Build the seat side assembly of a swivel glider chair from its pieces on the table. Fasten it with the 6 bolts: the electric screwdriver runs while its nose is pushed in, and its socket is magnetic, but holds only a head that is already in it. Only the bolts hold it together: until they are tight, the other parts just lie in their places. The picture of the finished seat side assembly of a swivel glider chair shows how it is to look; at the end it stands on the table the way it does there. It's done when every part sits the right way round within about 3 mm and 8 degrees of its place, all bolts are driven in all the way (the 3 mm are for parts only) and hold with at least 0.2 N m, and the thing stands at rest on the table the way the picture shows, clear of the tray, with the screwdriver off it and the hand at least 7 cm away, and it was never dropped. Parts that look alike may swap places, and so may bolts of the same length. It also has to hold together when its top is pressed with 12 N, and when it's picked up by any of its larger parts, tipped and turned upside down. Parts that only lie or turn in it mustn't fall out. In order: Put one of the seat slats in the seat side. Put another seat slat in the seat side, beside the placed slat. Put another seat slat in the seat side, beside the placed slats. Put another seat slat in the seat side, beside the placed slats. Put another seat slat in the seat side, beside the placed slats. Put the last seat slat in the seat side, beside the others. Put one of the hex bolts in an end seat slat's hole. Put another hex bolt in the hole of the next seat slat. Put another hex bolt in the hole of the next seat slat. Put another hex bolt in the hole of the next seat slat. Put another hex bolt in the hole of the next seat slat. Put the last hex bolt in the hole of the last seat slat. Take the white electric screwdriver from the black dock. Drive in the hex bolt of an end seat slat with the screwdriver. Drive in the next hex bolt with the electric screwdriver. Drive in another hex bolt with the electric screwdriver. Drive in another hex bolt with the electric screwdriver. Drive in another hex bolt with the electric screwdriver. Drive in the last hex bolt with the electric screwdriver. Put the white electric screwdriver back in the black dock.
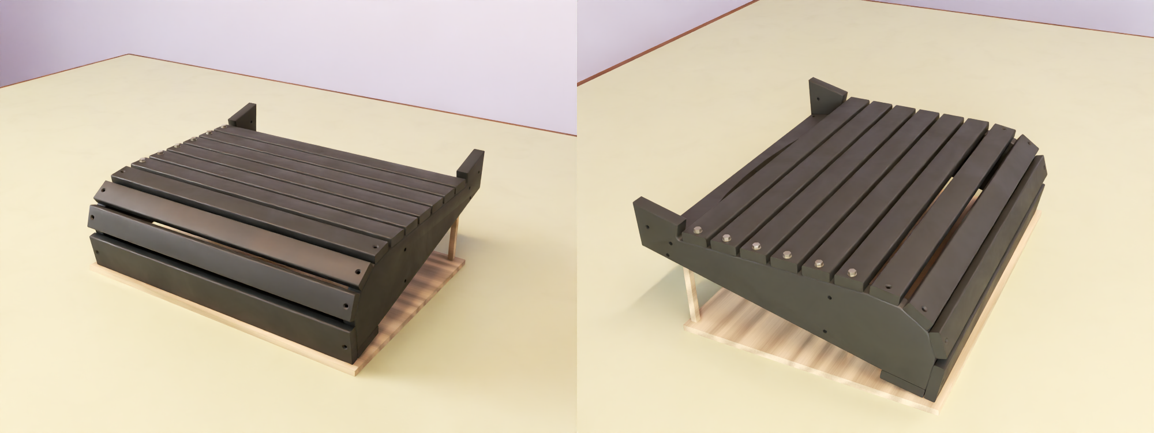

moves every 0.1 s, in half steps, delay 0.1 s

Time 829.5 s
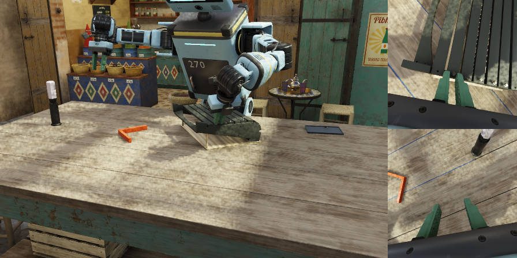C519 R386565662486597478414500551044e382530748 L521600563485584551594496534012e581542591

L501498498
L499496497
L500492496
L504486493
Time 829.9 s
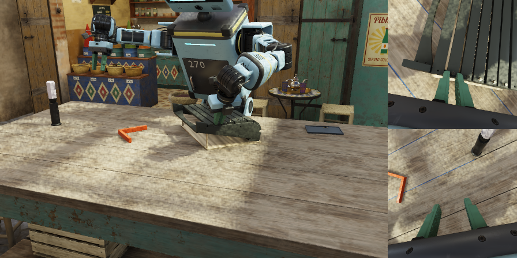C519 R386565662486597478414500551044e382530748 L521599562485584551594496534012e581542591

L505482491
L504480488500500500514
L503480486
L503482490
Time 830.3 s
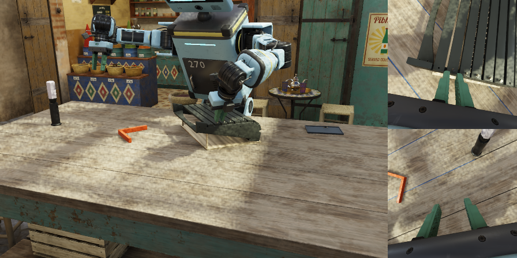C519 R386565662486597478414500551044e382530748 L522596560485584551594496534018e580541590

L501490494
L500494496
hold
hold
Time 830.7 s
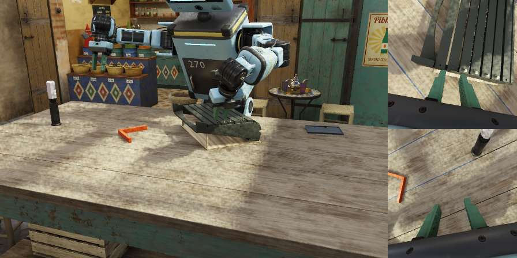C519 R386565662486597478414500551044e382530748 L522593559485584551594496534026e579540590

hold
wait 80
L503500499501498498500
L504500500501494498504
L506502501502490496500
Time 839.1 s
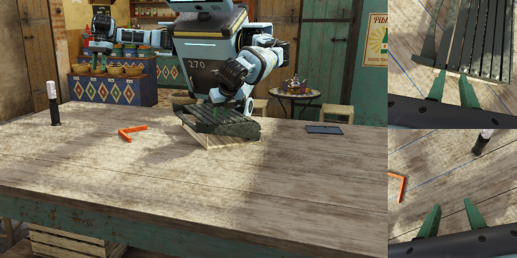C519 R386565662486597478414500551044e382530748 L523593559485584552594495535026e579540590

L508502502504484493500
L512500504505478491500
L514500503505476489500
L516500504506472488500
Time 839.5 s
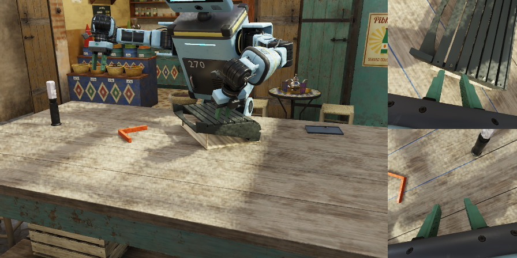C519 R386565662486597478414500551044e382530748 L524593559483584551589491545030e582540590

L518500505506470488500e529492504
L519500503506468488500
L519500503506468488500
L518500505507468486500
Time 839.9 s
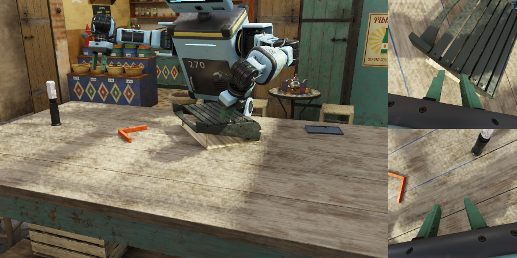C519 R386565662486597478414500551044e382530748 L529593560479583551573479565030e588539591

L519500503509468487500
L519500503509470487500
L518500505509468487500
L517498506509468487500e526490507
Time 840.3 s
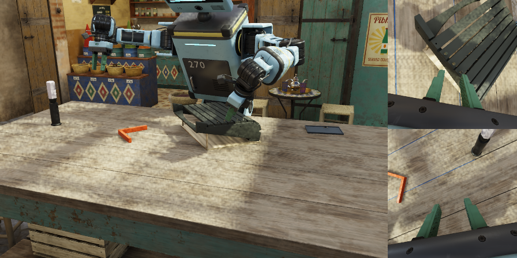C519 R386565662486597478414500551044e382530748 L533593561475583551552467579030e594539592

L518498505509468487500
L516498504509470487500
L516500504511470488500
L519500503511470488500
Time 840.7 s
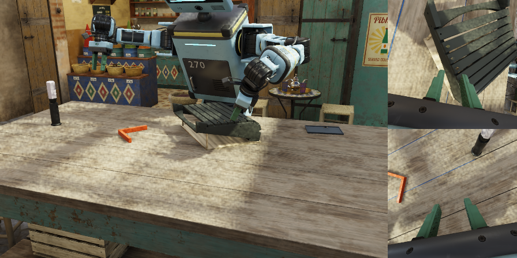C519 R386565662486597478414500551044e382530748 L536593562471582550528457586030e599537594

L521502504511470488500
L519500503511470488500
L519500503511470488500
L519500503511470488500
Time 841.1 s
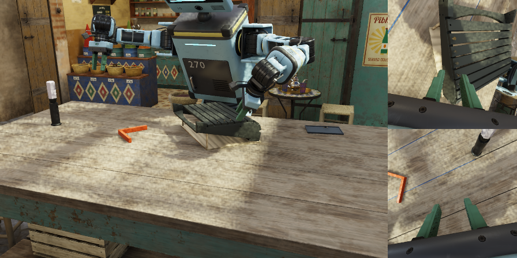C519 R386565662486597478414500551044e382530748 L540593563467581549503449586030e604538596

L516500504513470488500
L517500502514470487500e518492509
L519500503514470487500
L519498503513470488500
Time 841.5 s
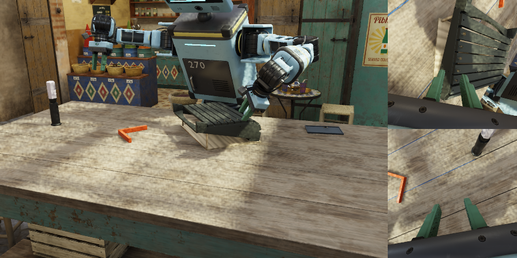C519 R386565662486597478414500551044e382530748 L544593563464579549478442578030e608537598

L520500506513470488500
L518500505515470488500
L519500503515470488500
L519500503514472487500
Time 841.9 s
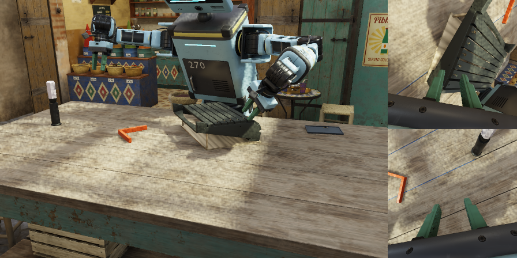C519 R386565662486596478414500551044e382530748 L548593564460578548456437564030e613537600

L519500503515472488500
L518500505515470488500
L520502506515470488500
L518500505515472488500e515492510
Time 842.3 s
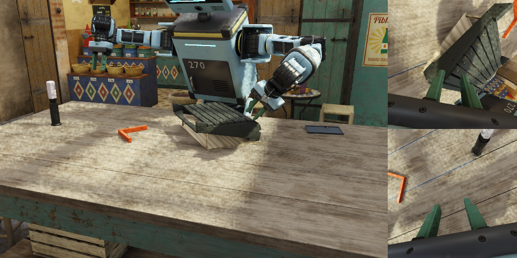C519 R386565662486597478414500551044e382530748 L553593565456576548437436545030e617537602

L519500503517472489500
L517498502516472490500
L519500503517472489500
L519498503517472489500
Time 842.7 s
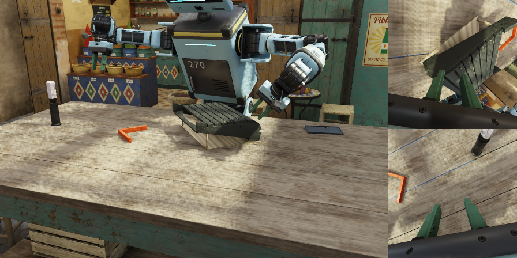C519 R386565662486597478414500551044e382530748 L557593566453574547424438521030e620536605

L517500502517472489500
L518500505517472489500
L518500505518472487500
L519498503518472487500
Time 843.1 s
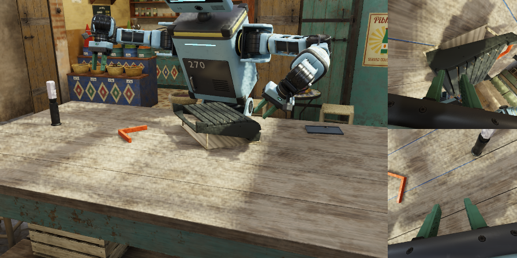C519 R386565662486597478414500551044e382530748 L560593566450573546418443499030e624536607

L521500504519474489500
L520500506519474489500
L519500503520472488500
L519500503519472489500
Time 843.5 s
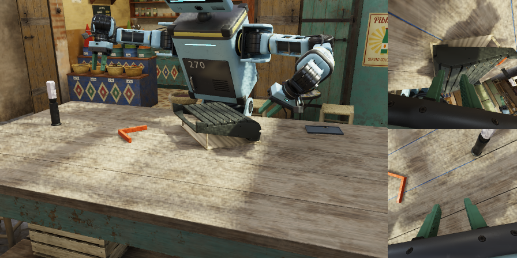C519 R386565662486597478414500551044e382530748 L564593567446571546416453474030e627537610

L519500503519474489500
L519500503522474489500
L519500503522474489500
L519500503522474489500
